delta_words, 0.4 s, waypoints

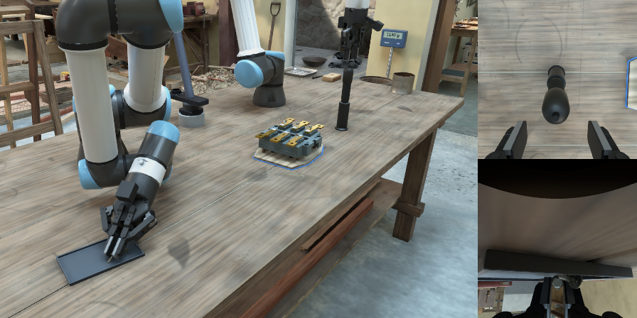R -244 494 648, -25 55 -79, 95 0 -30, 11. L 389 242 1391, 0 100 0, -65 0 -76, 56. Camera 520, 0 42 91, 100 -1 0

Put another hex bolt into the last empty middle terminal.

R right 6 up 26 away 8 tipright 3 close 3 L right 0
